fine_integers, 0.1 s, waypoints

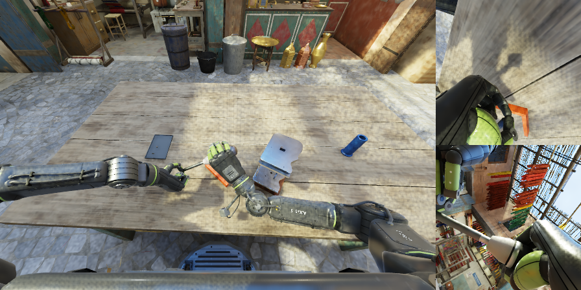R 434 19 160, 93 32 -20, -2 57 82, 0, tips 15 40 122, 21 48 124, 4 47 121, -12 47 122, -28 47 107. L 396 126 85, 82 -43 -38, 54 35 77, 0, tips 18 -39 106, 19 -52 108, 7 -45 63, -10 -43 56, -22 -42 51. Base. Head 0 50. Camera 99 1 582, 64 0 -77, 0 -100 0
43403,1918,15950,6081,17758,9385,0,1498,4017,12246,2066,4823,12397,408,4672,12130,-1224,4707,12161,-2777,4705,10744,39609,12556,8507,13195,14694,3207,0,1775,-3945,10612,1909,-5216,10757,694,-4532,6281,-1006,-4334,5576,-2208,-4219,5078,0,0,0,8,8719

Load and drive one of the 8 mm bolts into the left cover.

43444,1908,16043,6079,17731,9367,0,2143,6329,11243,1897,2924,11399,501,4572,12146,-1224,4795,12162,-2979,4521,10710,39606,12634,8522,13302,15492,3913,99,1715,-4343,10413,2044,-4718,10477,693,-4535,6327,-1022,-4263,5588,-2170,-4220,5079,21,58,-4,75,8719
